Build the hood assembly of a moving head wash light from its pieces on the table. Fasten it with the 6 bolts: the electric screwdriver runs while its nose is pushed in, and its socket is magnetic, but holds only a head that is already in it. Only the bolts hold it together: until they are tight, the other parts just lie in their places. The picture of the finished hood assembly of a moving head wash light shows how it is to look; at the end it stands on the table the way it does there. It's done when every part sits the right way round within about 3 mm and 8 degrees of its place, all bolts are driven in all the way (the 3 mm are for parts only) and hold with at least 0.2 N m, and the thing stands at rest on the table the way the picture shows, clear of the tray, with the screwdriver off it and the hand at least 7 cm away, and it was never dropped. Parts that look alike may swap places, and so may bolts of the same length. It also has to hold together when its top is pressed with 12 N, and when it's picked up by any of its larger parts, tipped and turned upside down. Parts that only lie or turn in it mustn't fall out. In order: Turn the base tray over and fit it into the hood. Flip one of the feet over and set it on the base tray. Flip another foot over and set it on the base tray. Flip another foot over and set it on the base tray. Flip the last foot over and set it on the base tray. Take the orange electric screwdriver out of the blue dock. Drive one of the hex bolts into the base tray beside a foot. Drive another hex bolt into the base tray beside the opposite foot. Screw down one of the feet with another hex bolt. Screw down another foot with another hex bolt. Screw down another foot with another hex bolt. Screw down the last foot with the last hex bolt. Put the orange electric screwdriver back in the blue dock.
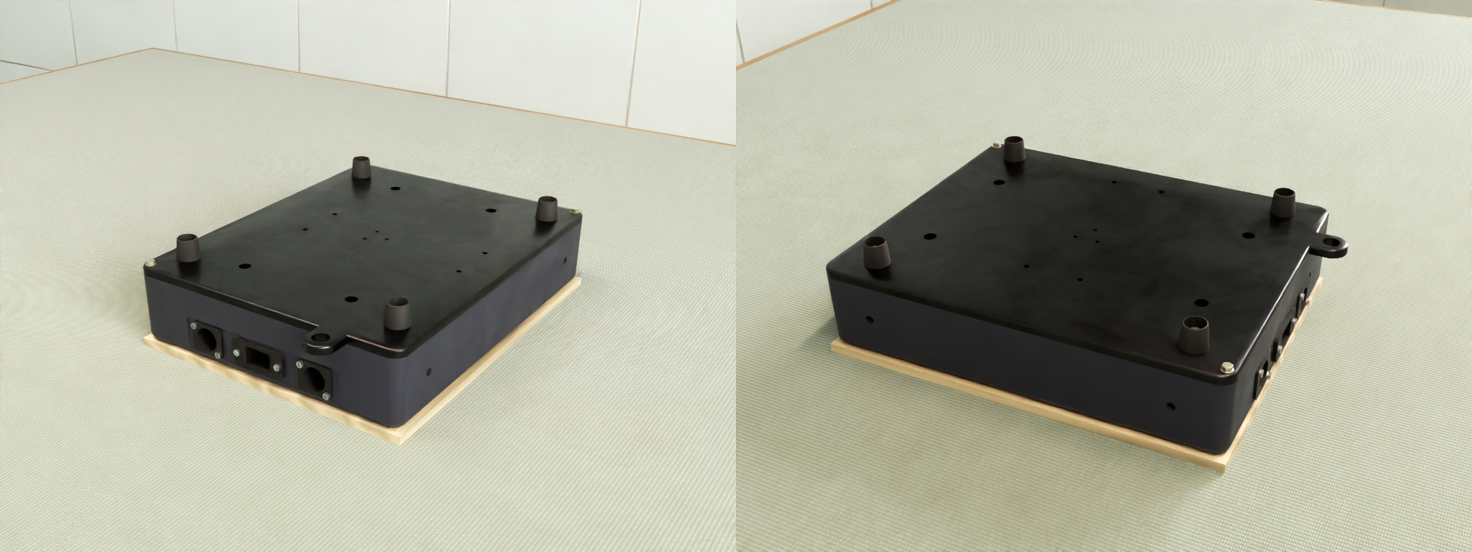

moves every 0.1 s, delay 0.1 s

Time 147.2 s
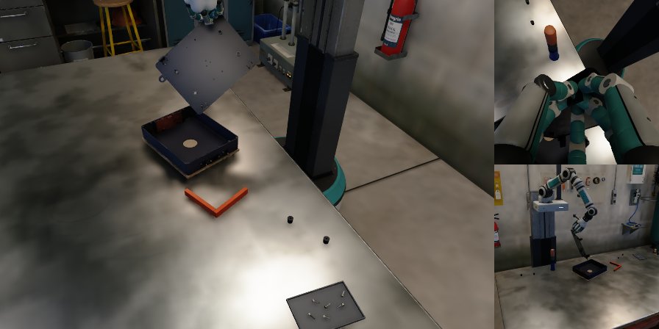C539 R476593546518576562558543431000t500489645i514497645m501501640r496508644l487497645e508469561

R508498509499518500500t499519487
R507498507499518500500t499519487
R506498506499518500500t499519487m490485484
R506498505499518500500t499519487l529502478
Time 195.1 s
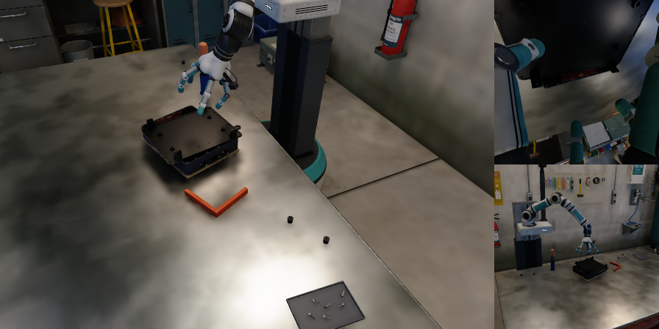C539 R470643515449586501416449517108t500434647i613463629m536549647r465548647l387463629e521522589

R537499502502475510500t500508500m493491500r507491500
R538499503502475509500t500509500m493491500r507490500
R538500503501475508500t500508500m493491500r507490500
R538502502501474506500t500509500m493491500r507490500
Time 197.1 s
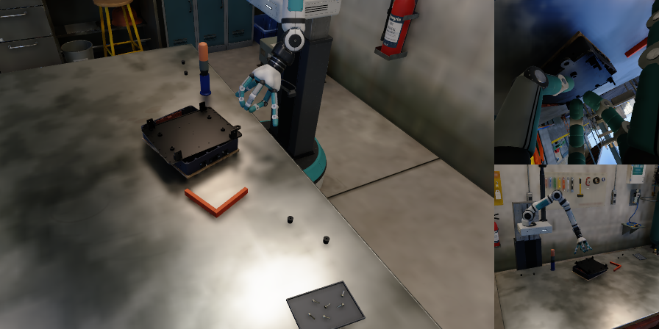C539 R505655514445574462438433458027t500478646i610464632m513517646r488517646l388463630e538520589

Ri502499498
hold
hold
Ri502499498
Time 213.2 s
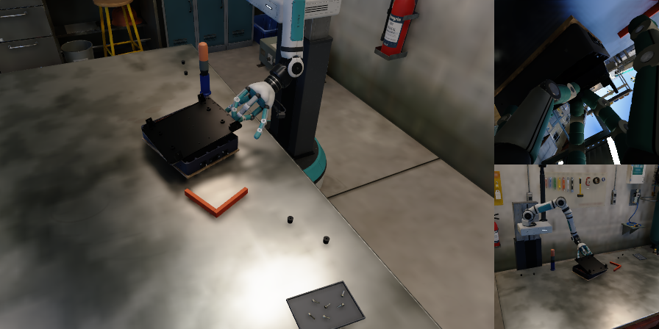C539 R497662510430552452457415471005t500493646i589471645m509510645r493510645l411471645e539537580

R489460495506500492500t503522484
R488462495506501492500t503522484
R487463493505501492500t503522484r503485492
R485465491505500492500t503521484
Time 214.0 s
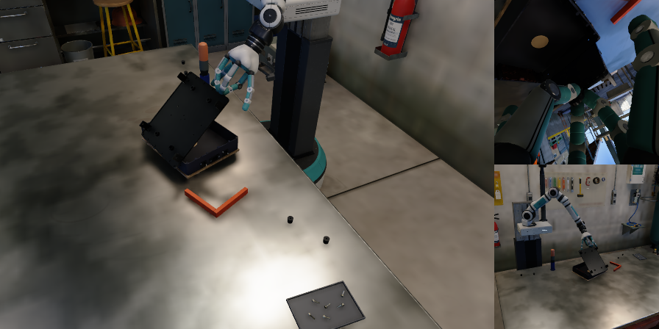C539 R484633503444573462440432458004t500494645i589471645m508509645r493511645l411471645e529512596

R477470485505500492500t503520485
R476472484505500493500t503520485r502483490
R475474484506500493500t503520485m492485489
R474476484505500492500t503520486
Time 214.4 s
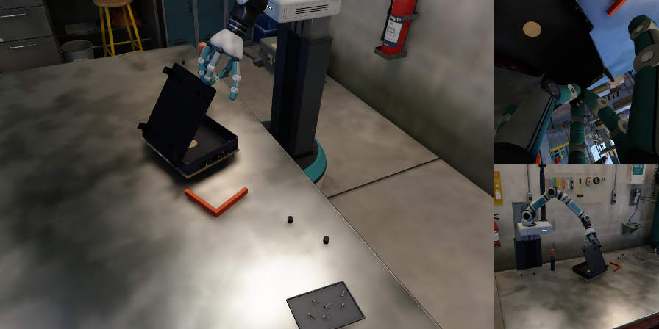C539 R473620495454583469432444453004t500495645i589471645m508509645r493511645l411471645e521511598

R472478485505500492500t503519486
R471478487504500492500t503520485
R470479491503499492500t503520485
R468479495503499493500t503520486
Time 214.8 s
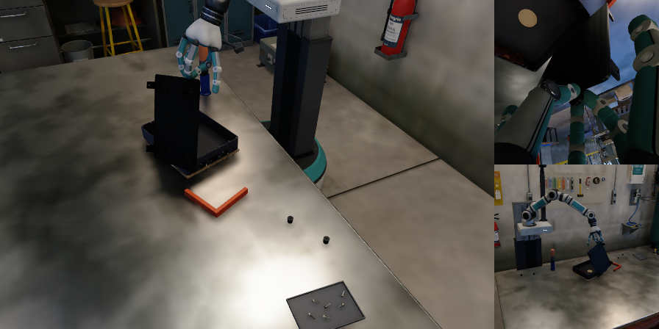C539 R462613489463589474426455450004t500494645i589471645m507509645r493511645l411471645e516516595

R466480499502500493500t503520485m493485490
R465481502501500493500t503520485r502482489
R464481506501500494500t503520485
R465481509501500495500t503520485
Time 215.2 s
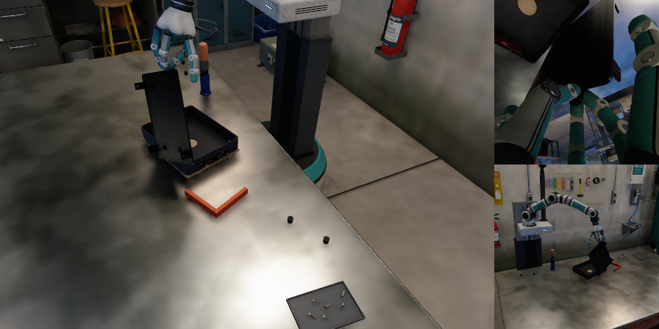C539 R445606489474594478422466448004t500494645i589471645m507510645r492510645l411471645e504524594

R466482513500500495500t503520486
R468483516499500495500t503520485
R470482518498500496500t503520485r504484490
R474478518498500497500t503520485m495483489
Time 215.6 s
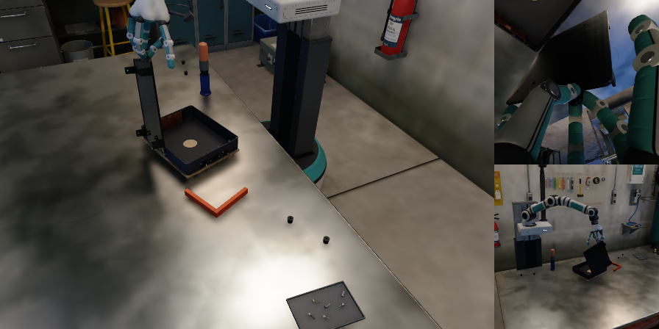C539 R433600494481596478419472448004t500494645i589471645m506511645r491509645l411471645e498528595

R482471515498500498500t503520485
R490468510499500499500t503520485m496482489
R497473506t503520485r505485491
R501483504t503520485
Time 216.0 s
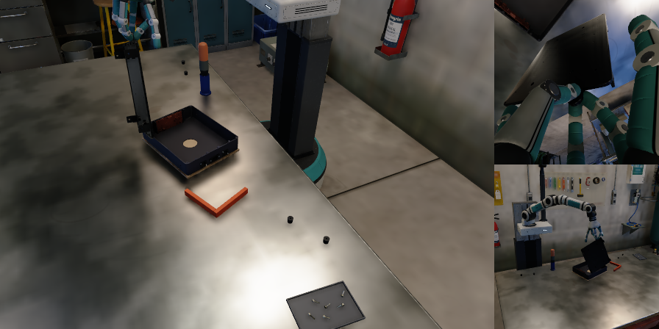C539 R426590498484596476419473448004t500494645i589471645m506511645r491509645l411471645e493527598

R502491502t503520485
Rt502520485m496482489
R501497502t502520485
Rt502520485m497482489
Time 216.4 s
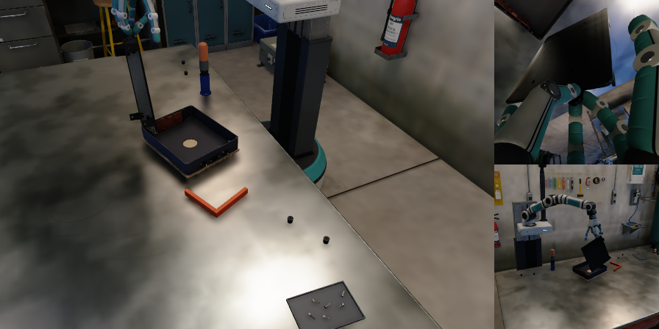C539 R426587498484596476419474448004t500494645i589471645m506511645r491509645l411471645e494526598

Rt502520485r506485490
Rt502520485
Rt502520485
Rt502520485m497482489
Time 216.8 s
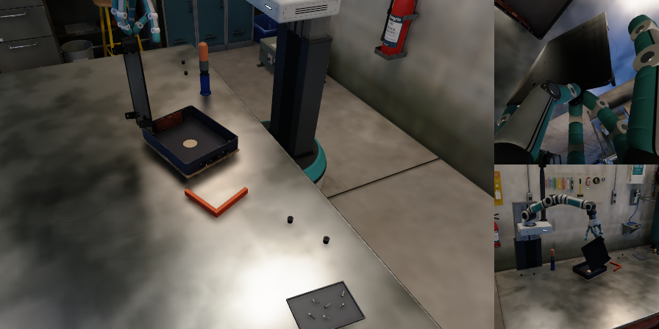C539 R426587498484596476419474448004t500494645i589471645m506511645r492509645l411471645e494526598

Rt502520485
Rt502520486
Rt502520485
Rt502520485m497481489
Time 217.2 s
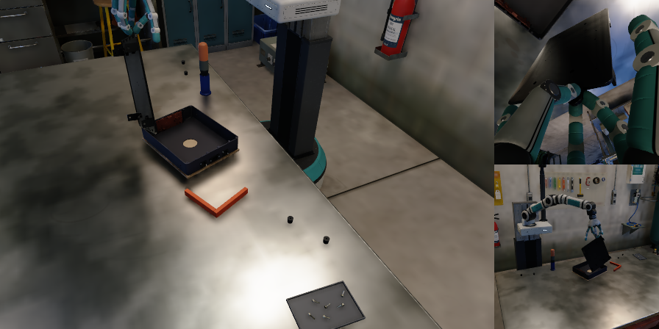C539 R426587498484596476419474448004t500494645i589471645m506511645r492509645l411471645e494526598

Rt502520485r506486490
Rt502520485
Rt501520485
Rt501520486
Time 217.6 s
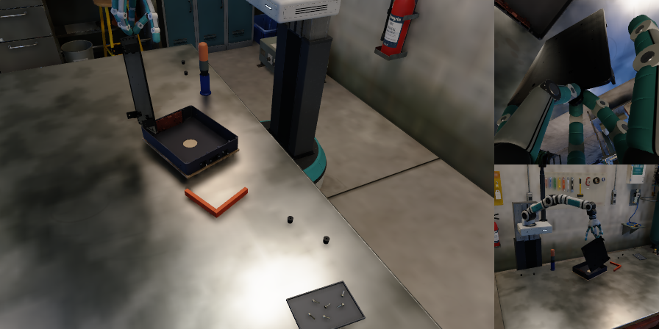C539 R426587498484596476419474448004t500494645i589471645m507511645r492510645l411471645e494526598

Rt501520486
Rt501520485
Rt501520485m497481489
Rt501521485
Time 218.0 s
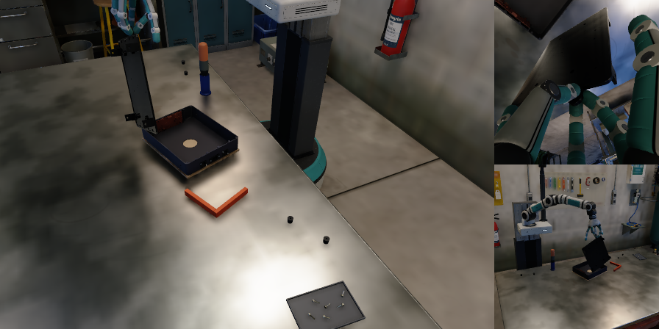C539 R426587498484596476419474448004t500494645i589471645m507510645r492510645l411471645e494526598

Rt501520485
Rt501520486
Rt501520485
Rt501520485
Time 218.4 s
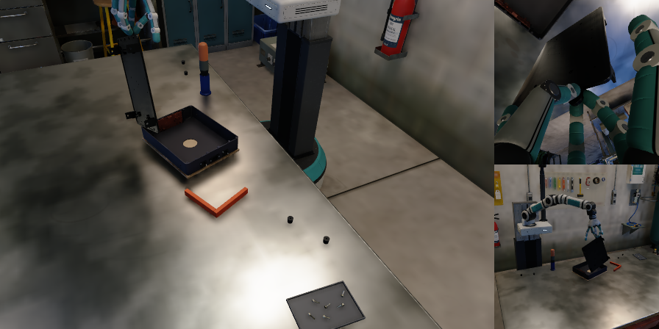C539 R426587498484596476419474448004t500494645i589471645m507510645r493510645l411471645e494526598

Rt501520485
Rt501520485
Rt501520485
Rt501520485
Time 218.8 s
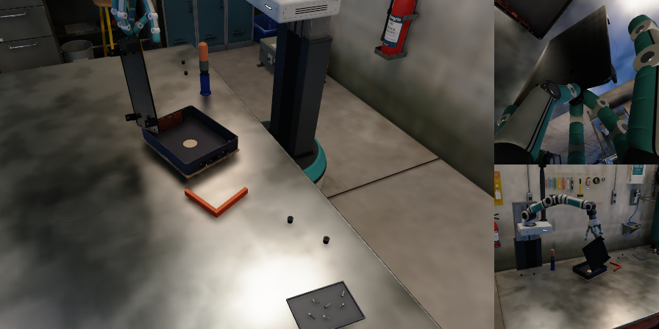C539 R426587498484596476419474448004t500494645i589471645m507510645r493510645l411471645e494526598

Rt501520486
Rt501520486m497481488
Rt501520486
Rt501520485
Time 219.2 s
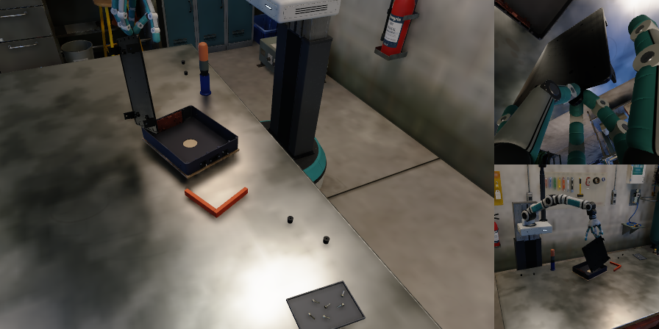C539 R426587498484596476419474448004t500494645i589471645m507510645r493510645l411471645e494526598

Rt501520485
Rt501520485
Rt501520486
Rt501519486
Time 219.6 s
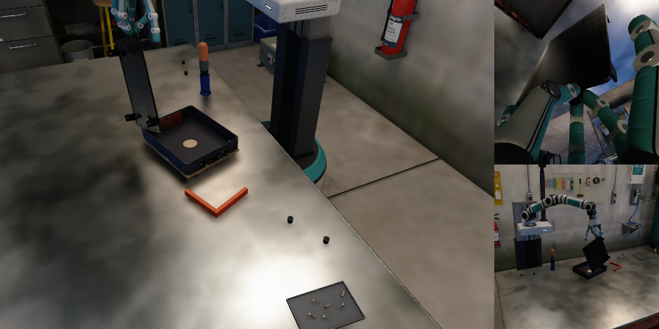C539 R426587498484596476419474448004t500494645i589471645m507510645r493510645l411471645e494526598

Rt501519486
Rt501520486r504485491
Rt501520486
Rt501520486
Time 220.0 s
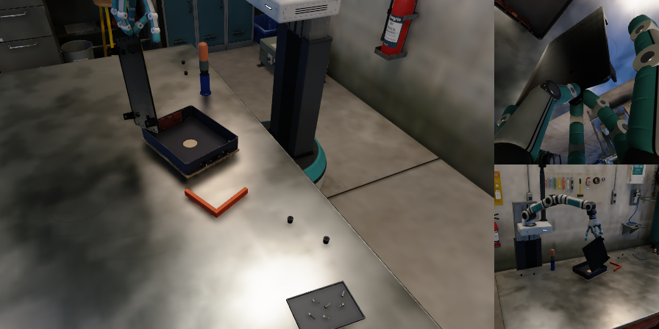C539 R426587498484596476419474448004t500494645i589471645m508510645r493510645l411471645e494526598

Rt501520485
Rt501520485
Rt501520485
Rt501520486
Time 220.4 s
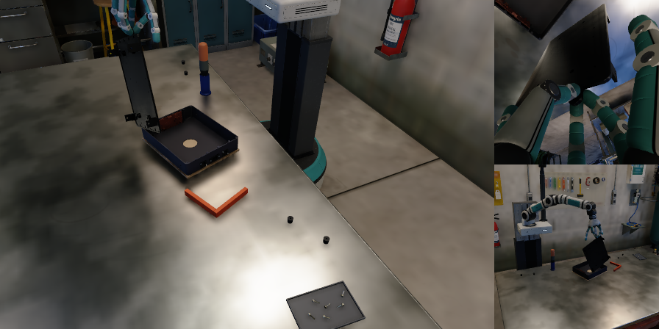C539 R426587498484596476419474448004t500494645i589471645m507510645r493510645l411471645e494526598

Rt501520486
Rt501520486
Rt501520485
Rt501520485
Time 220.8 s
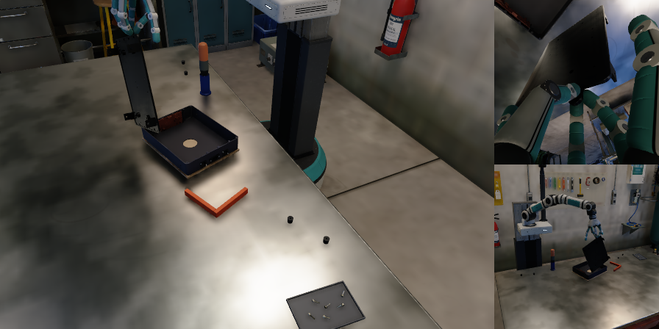C539 R426587498484596476419474448004t500494645i589471645m508510645r493510645l411471645e494526598

Rt501520485
Rt501520486
Rt501520486r504484490
Rt501520486
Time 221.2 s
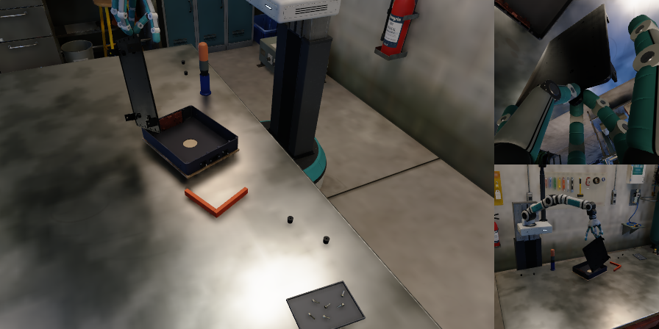C539 R426587498484596476419474448004t500494645i589471645m507510645r493510645l411471645e494526598

Rt501520485
Rt501520485
R500497503t501520485
Rt501520486 B500501500
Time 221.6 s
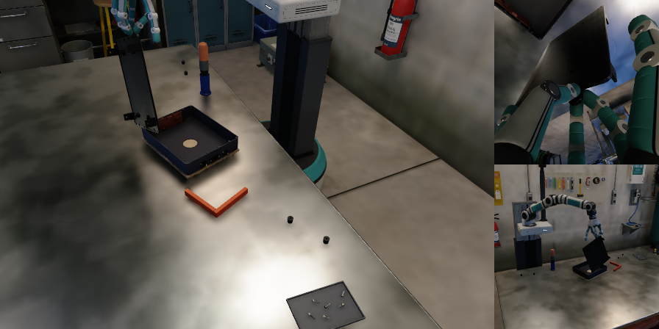C539 R426587499484596476419474448004t500494645i589471645m507510645r493510645l411471645e493526598

R500496504t501519486
Rt501519486 B500502500
R500497505t501520486 B500503500
R500497505t501520486 B500503500
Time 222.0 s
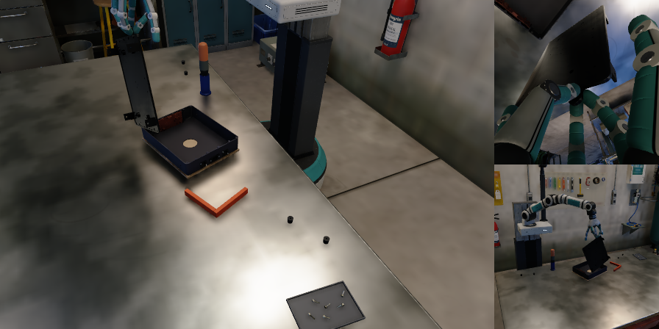C539 R426587499484596476419474448004t500494645i589471645m507510645r493510645l411471645e494526598

R500497505t501520486 B500503500
R499496505t501520485 B500503500
R499496506t501520485 B500504500
R499497506t501520486 B500505500
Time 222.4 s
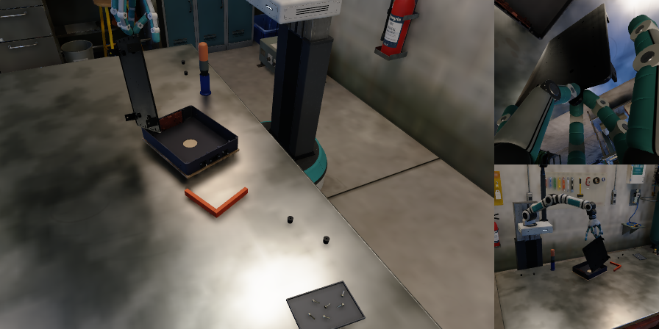C539 R426587499484596476419474448004t500494645i589471645m507510645r493510645l411471645e494525598

R499497506t501520486 B500505500
R500497506t501519486 B500505500
R499496508t501520485 B500506500
R498496508t501520485 B500506500
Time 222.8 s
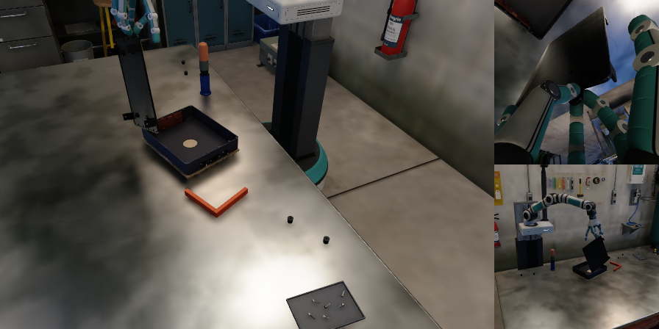C539 R426587499484596476419474448004t500494645i589471645m508510645r493510645l411471645e495523597

R499497508t501520486 B500506500
R499497508t501519486 B500507500
R498496509t501519486 B500508500
R498497509t501520486 B500508500
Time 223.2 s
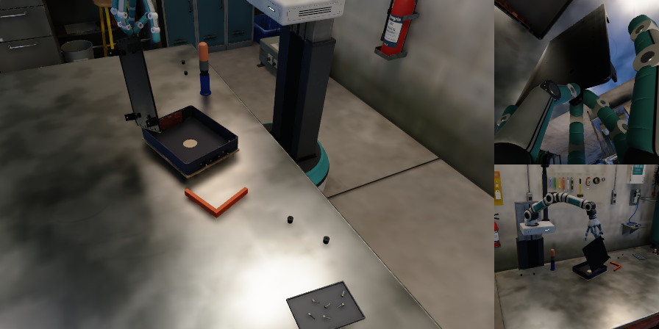C539 R426587499484596476419474448004t500494645i589471645m508510645r493510645l411471645e496521596

R497496509t501520485 B500508500
R497497510t501520486 B500508500
R497497510t501519486 B500509500
R498497510t501519486 B500509500
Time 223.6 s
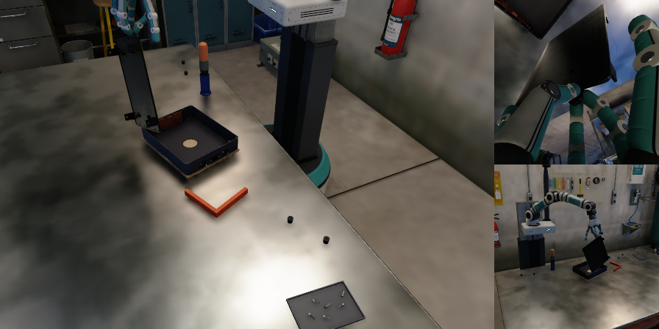C539 R426587499484596476419474448004t500494645i589471645m508510645r493510645l411471645e498519595

R498496510t501520486 B500510500
R497496511t501520486 B500510500
R497497512t501520486 B500510500
R497497512t501520486 B500511500
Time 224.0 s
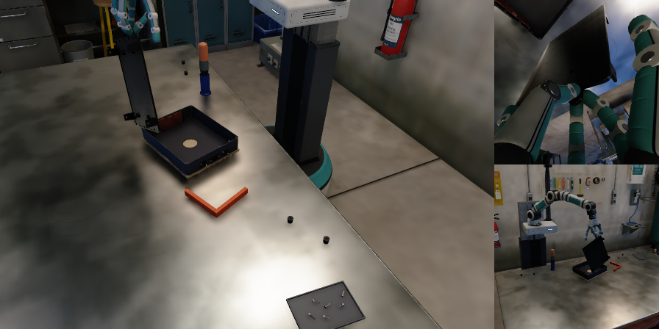C539 R426587498484596476419474448004t500494645i589471645m508510645r493510645l411471645e499517594

R496496513t501520485r503484490 B500511500
R496496512t501520485 B500511500
R497498512t501520486 B500512500
R496497513t501519486 B500513500
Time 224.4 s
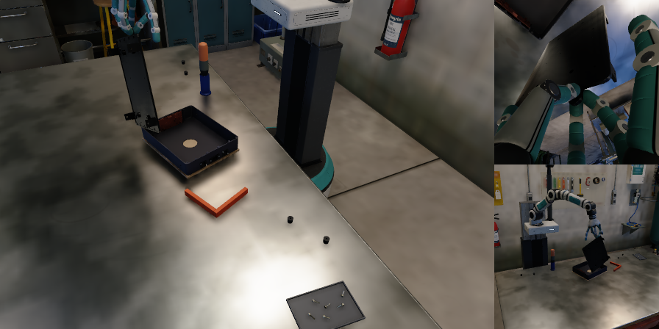C539 R426587499484596476419474448004t500494645i589471645m507510645r492510645l411471645e501514591

R496497513t501519486 B500513500
R496496514t501520486 B500512500
R496496514t501520486 B500513500
R495497514t501520486 B501513500
